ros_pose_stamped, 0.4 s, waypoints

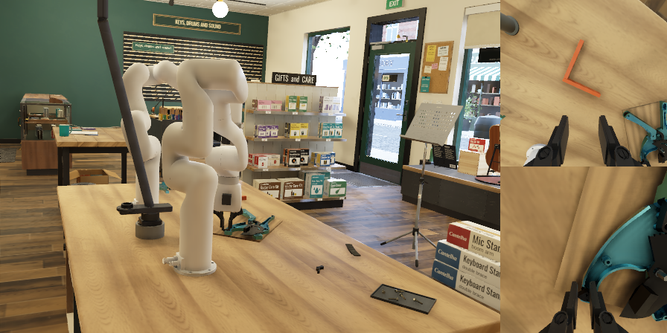R 263 -60 803, 0 0 -100, 90 -43 0, 16. L 432 330 961, 0 0 -100, 50 -87 0, 41. Camera -349 -1552 1293, 42 89 -17, 91 -41 6
right_pose: {position: {x: 0.2631, y: -0.0601, z: 0.8029}, orientation: {x: 0.846, y: 0.532, z: -0.001, w: 0.000}}
right_gripper: {position: 0.0155}
left_pose: {position: {x: 0.4317, y: 0.3302, z: 0.9609}, orientation: {x: 0.966, y: 0.258, z: -0.002, w: 0.001}}
left_gripper: {position: 0.0405}

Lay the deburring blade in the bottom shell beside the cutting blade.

right_pose: {position: {x: 0.2632, y: -0.0602, z: 0.8029}, orientation: {x: 0.846, y: 0.533, z: -0.001, w: -0.002}}
right_gripper: {position: 0.0307}
left_pose: {position: {x: 0.4316, y: 0.3304, z: 0.9609}, orientation: {x: 0.967, y: 0.256, z: -0.002, w: 0.002}}
